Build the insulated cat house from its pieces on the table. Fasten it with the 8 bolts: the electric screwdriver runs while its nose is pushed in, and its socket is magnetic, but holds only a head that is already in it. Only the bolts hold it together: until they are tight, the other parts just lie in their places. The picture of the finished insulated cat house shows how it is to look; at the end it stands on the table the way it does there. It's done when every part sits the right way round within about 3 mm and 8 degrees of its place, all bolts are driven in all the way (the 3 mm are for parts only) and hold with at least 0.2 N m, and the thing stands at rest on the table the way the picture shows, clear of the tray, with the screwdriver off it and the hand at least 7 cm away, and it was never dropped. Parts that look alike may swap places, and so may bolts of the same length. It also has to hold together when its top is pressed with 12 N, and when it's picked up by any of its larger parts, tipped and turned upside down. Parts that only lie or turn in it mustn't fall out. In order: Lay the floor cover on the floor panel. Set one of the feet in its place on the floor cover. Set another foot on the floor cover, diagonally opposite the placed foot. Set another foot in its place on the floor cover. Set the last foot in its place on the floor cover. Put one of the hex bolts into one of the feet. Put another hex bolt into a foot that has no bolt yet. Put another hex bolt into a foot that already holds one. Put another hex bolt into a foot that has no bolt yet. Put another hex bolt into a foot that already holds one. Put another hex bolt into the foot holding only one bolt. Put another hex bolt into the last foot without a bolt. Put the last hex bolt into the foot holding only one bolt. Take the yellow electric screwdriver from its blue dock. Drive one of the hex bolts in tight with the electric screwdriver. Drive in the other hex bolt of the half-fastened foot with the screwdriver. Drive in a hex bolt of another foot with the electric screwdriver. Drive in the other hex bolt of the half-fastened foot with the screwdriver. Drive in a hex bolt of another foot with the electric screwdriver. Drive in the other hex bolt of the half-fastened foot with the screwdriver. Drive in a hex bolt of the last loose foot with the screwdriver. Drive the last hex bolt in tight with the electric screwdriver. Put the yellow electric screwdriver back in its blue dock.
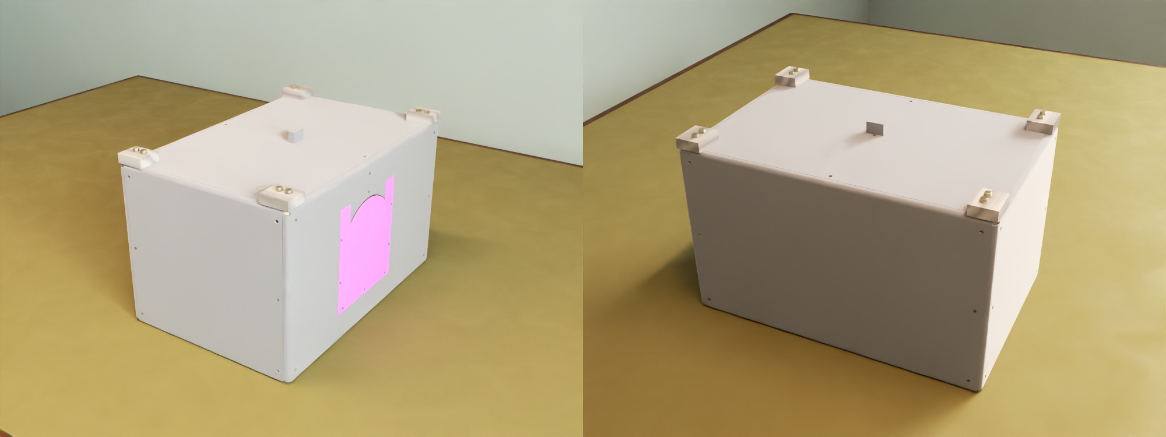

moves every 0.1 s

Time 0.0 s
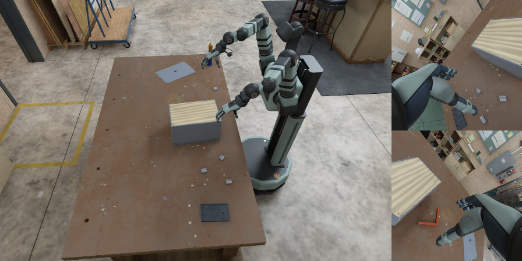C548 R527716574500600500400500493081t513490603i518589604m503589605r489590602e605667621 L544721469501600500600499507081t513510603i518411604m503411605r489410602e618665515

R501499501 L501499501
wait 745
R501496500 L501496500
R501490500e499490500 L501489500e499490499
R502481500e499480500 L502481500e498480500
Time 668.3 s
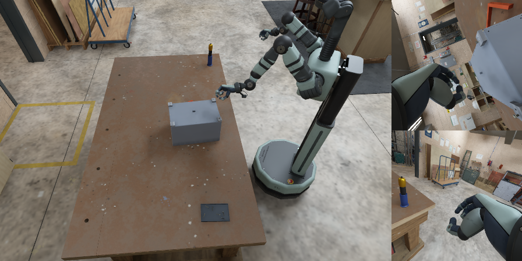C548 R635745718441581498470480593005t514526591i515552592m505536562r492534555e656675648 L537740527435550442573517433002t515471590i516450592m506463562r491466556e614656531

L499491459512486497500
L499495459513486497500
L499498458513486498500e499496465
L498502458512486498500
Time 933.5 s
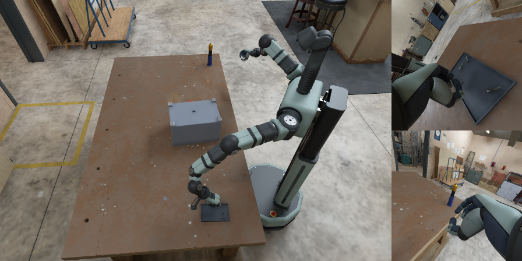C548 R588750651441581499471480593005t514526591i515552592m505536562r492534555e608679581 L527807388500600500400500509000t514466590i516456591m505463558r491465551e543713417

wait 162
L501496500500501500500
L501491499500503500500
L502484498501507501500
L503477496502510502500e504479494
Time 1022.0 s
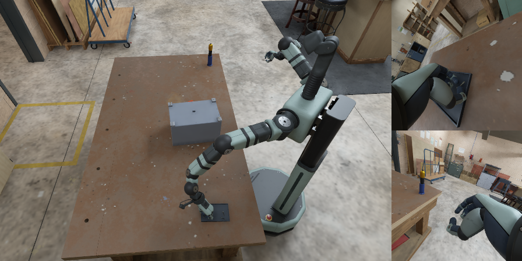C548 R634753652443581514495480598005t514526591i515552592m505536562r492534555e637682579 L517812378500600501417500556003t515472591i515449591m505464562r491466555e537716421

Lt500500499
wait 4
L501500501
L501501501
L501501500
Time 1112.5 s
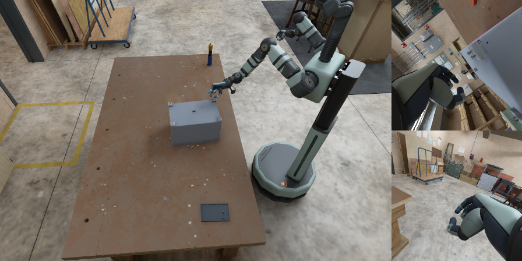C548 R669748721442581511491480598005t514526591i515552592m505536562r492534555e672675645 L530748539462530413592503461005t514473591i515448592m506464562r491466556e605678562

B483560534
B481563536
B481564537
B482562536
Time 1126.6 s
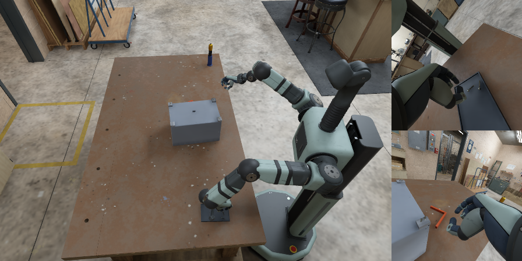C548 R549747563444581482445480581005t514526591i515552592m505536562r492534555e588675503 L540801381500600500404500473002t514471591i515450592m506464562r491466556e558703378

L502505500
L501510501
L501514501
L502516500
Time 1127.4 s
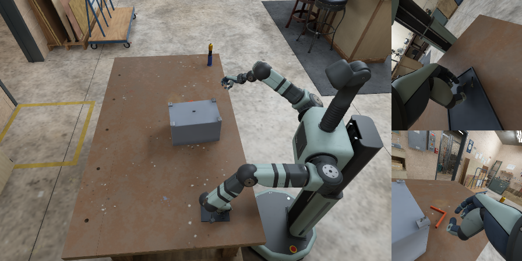C548 R549747563444581482445480581005t514526591i515552592m505536562r492534555e588675503 L541810382500600500404500473002t514471591i515450592m506464562r491466556e557711377

hold
hold
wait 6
L501500500501501500500
L501501500
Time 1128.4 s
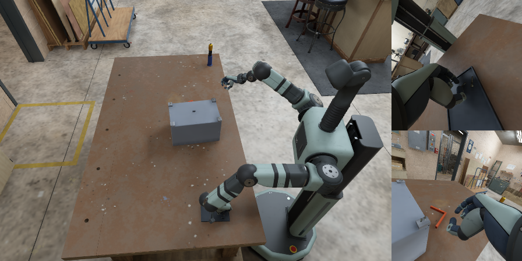C548 R549747563444581482445480581005t514526591i515552592m505536562r492534555e588675503 L541811382500600500404500473002t514471591i515450592m506464562r491466556e557711377

L501502500
L501503500
L501503499
L501503499
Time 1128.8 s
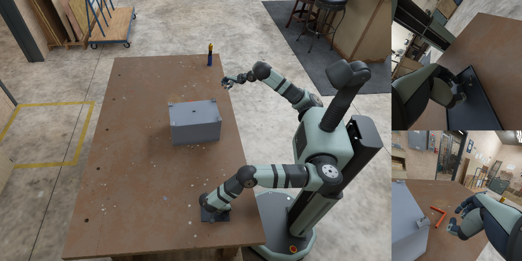C548 R549747563444581482445480581005t514526591i515552592m505536562r492534555e588675503 L541812382501600500404501473002t514471591i515450592m506464562r491466556e557713377

L501503499
L501499499i500499500
hold
hold
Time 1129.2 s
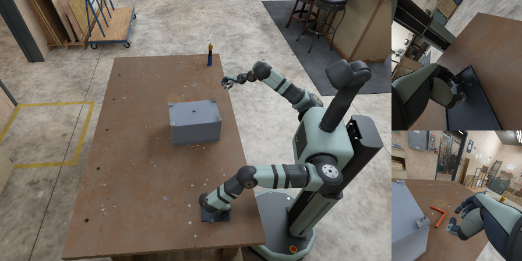C548 R549747563444581482445480581005t514526591i515552592m505536562r492534555e588675503 L540812382501600500404501473002t514471591i515450592m506464562r491466556e557713377

hold
hold
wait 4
L501500499500496501500
L500500499500491501500
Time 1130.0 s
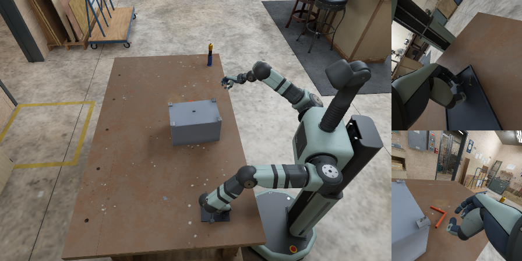C548 R549747563444581482445480581005t514526591i515552592m505536562r492534555e588675503 L540812382500600500404501473002t514471591i515449592m506464562r491466556e557712376

L498500499500489500500
L498500498500490500500
L499500498500494500500
hold
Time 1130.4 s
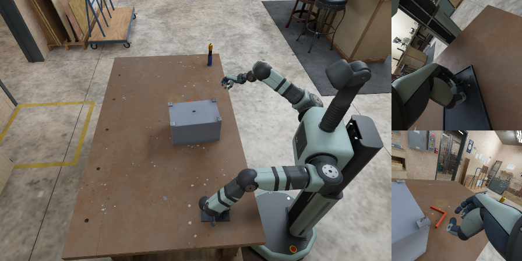C548 R549747563444581482445480581005t514526591i515552592m505536562r492534555e588675503 L539812381500600500409500459002t514471591i515449591m506464562r491466556e557712373

Li499501501
hold
hold
hold
hold
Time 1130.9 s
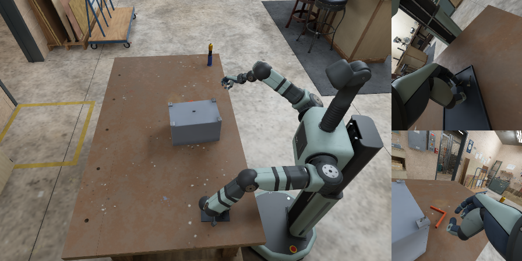C548 R549747563444581482445480581005t514526591i515552592m505536562r492534555e588675503 L539812381500600500409500459001t514471590i515450592m506464562r491466556e557712372

hold
L501501500i499499501
L501502500
Lt500499500i500501500
Lt500496500i500505500
Lt500495500
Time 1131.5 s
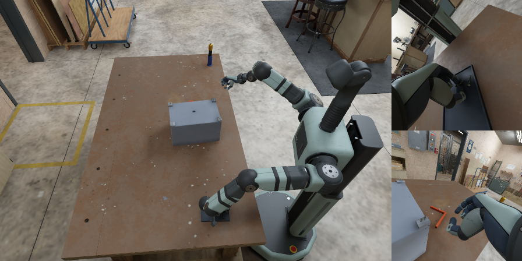C548 R549747563444581482445480581005t514526591i515552592m505536562r492534555e588675503 L539812382500600500409500459000t514469590i516453591m506464562r491466556e557713372

L501501499i500504501
Lt500497500i500504500
Lt500501500i500501500
Lt501498498i501502498m500500499r500500498
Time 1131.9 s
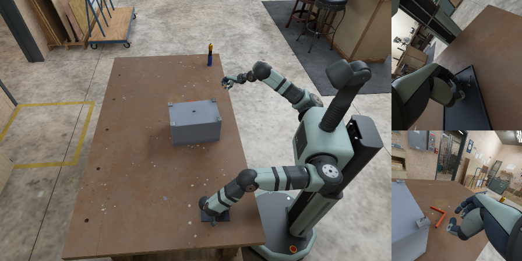C548 R549747563444581482445480581005t514526591i515552592m505536562r492534555e588675503 L539812382500600500409500459000t514467591i516455591m506464562r491466555e557713372

L501502499m500500497
Lt501496498i501503499r500500497
Lm500500497e500507500
Li500503500m500500497r500500498
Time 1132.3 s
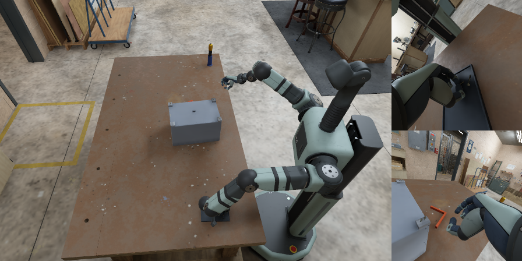C548 R549747563444581482445480581005t514526591i515552592m505536562r492534555e588675503 L539812382500600500409500459000t515467590i517456591m506464559r491466553e557713373

Lr500500498
L502499499t501498499m500500498r500500498
L502496500i500502499m500499498r500500498
L502493500r500499498
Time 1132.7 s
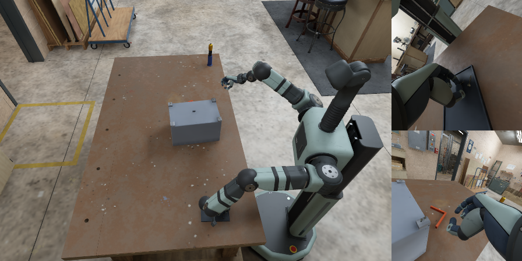C548 R548747563444581482445480581005t514526591i515552592m505536562r492534555e588675502 L539811382500600500409500459000t515467590i516456591m506463556r491466550e557713373

L501491499t500499500m500499500r500499499
L501490498i500501500m500500501r500499500
L502488498m500500502r500500501
L501490499
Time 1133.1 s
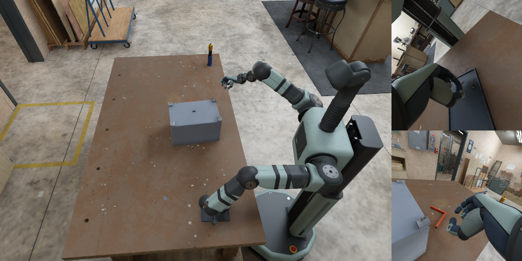C548 R549747563444581482445480581005t514526591i515552592m505536562r492534555e588675502 L539807381500600500409500459000t515467590i516456591m506463557r491465550e557709374

L501495500r500501501
Lr500500501
Lm500500501r500500501
hold
hold
hold
hold
Lr500500501
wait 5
Lt499499500
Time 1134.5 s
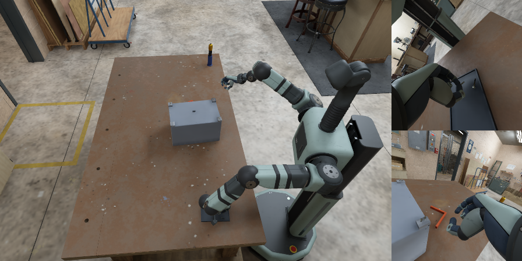C548 R549747563444581482445480581005t514526591i515552592m505536562r492534555e588675502 L539807381500600500409500459000t515467590i516456591m506463558r491465552e557708374

Li500502499
hold
hold
hold
hold
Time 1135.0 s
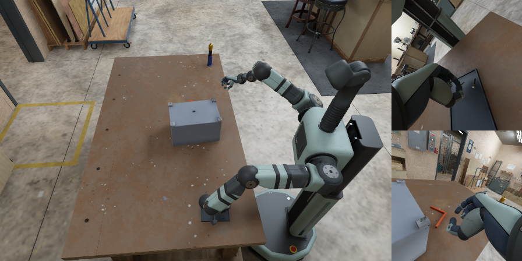C548 R549747563444581482445480581005t514526591i515552592m505536562r492534555e588675502 L539807381500600500409500459000t514467590i516456592m506463558r491465552e557708374

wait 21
Lt501499500
hold
hold
hold
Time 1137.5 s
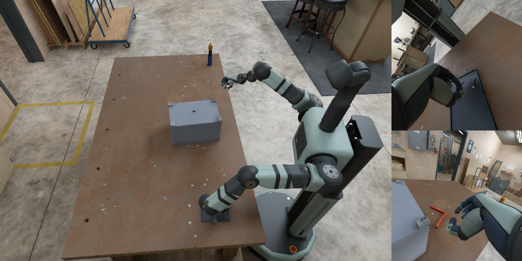C548 R549747563444581482445480581005t514526591i515552592m505536562r492534555e588675502 L539807381500600500409500459000t515467591i516456592m506463558r491465552e557708374

hold
hold
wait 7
Lt499499499
hold
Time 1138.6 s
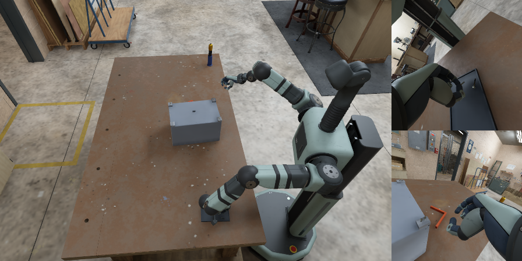C548 R549747563444581482445480581005t514526591i515552592m505536562r492534555e588675502 L539807381500600500409500459000t515467591i516456592m506463558r491465552e557708374

hold
hold
L501496499500499501500t500499500
L500491499501498501500
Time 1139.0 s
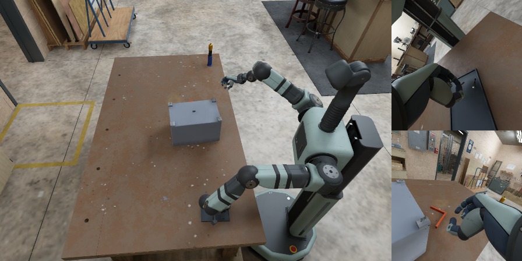C548 R549747563444581482445480581005t514526591i515552592m505536562r492534555e588675502 L539806381500600500409500459000t514467590i516456592m506463558r491465552e557708374

L499485499501497501500
L499482498501496501500
L499481498502495502500
L499484498502496502500
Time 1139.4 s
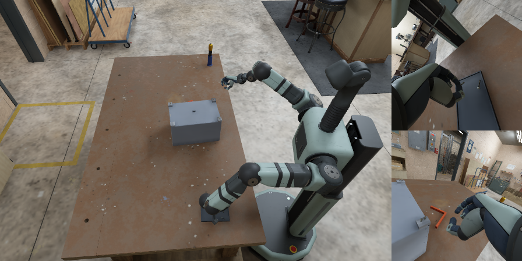C548 R549747563444581482445480581005t514526591i515552592m505536562r492534555e588675502 L538800381498600502411499454000t514467591i516456592m506463558r491465552e558701373

L500489498
L501495499500499500500
hold
hold
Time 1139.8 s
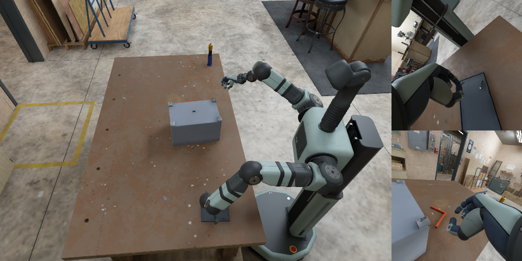C548 R549747563444581482445480581005t514526591i515552592m505536562r492534555e588675502 L538797380497600503413498452000t514467591i516456592m506463558r491465552e558699372

hold
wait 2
B500497499
B499490494
B498479488
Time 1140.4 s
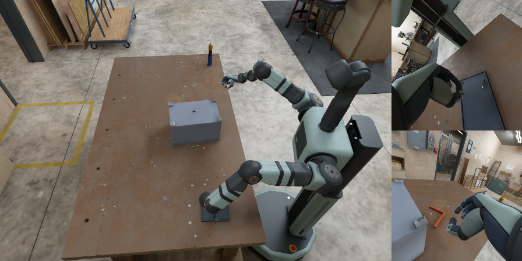C548 R549747564444581482445480581005t514526591i515552592m505536562r492534555e589675504 L538797382497600503412499452000t514467591i516456592m506463558r491465552e558699375

B497467481
B496457476
L502498504 B494449471
B493442467
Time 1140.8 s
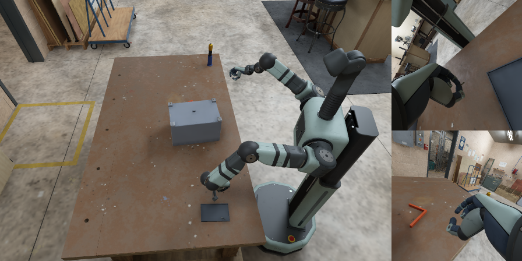C548 R567747592443581487452480585005t514526591i515552592m505536562r492534555e599676525 L541797411497600503409499459000t514467591i516456592m506463558r491465552e560698398

B493438464
B493436463
B492437464
B492438465
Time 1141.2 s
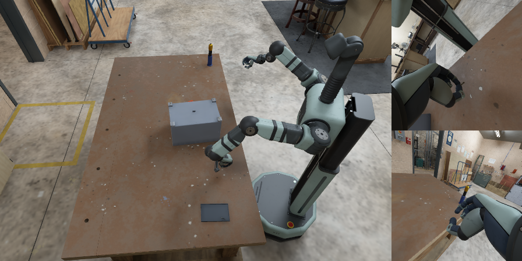C548 R593747626441581493461480590005t514526591i515552592m505536562r492534555e618675556 L548797449498600503405499469000t514467591i516456592m506463558r491465552e566699433

B493443467
B495449470
B496459476
B497468482
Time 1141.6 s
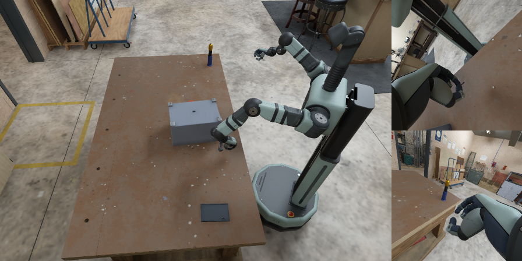C548 R616748651441581497469480593005t514526591i515552592m505536562r492534555e636675579 L557797477497600503403498477000t514467591i516456592m506463558r491465552e573699461

B498479488
hold
hold
hold
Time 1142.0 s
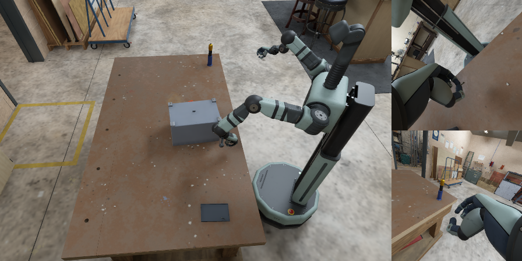C548 R620747654441581498470480593005t514526591i515552592m505536562r492534555e640675584 L558797482498600503402498478000t514467591i516456592m506463558r491465552e575699468

hold
hold
hold
hold
